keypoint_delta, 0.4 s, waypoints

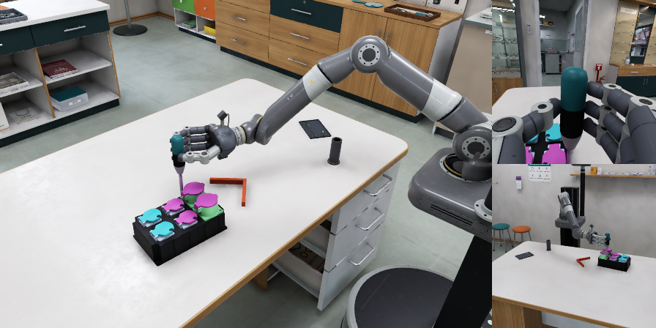R -186 675 1030, -87 0 -50, -50 0 87, 29, tips 0 -29 176, 30 24 177, 0 24 178, -30 24 178. Base. Camera 915, 1 57 82, 100 -1 0

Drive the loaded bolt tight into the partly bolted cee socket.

R500502499494499513508499487t500523492i500487495m500486495r500485494
